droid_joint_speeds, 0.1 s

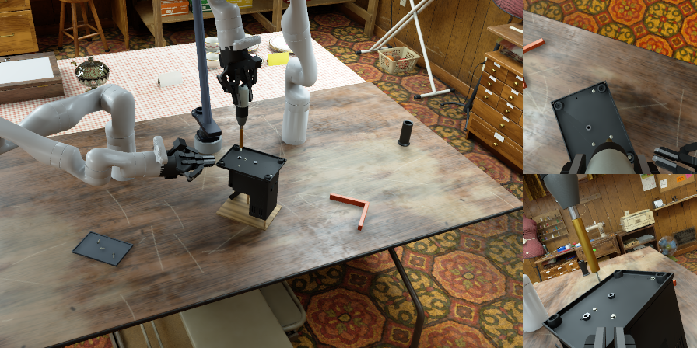R joints -65 84 -81 122 0 33 77, 405 -153 234, 2 99 -16, 95 -7 -31, 6. L joints 57 24 -2 57 18 95 105, 403 -45 429, 29 10 -95, 33 -94 0, 36. Camera 1738 -633 1211, -73 36 -58, 41 91 5

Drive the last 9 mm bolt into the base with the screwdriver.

[-0.12, -0.54, 0.24, -0.05, -0.25, 0.21, -0.58, 0.91, -0.02, -0.27, -0.14, 0.50, 0.00, -0.33, 0.31, 1.00]
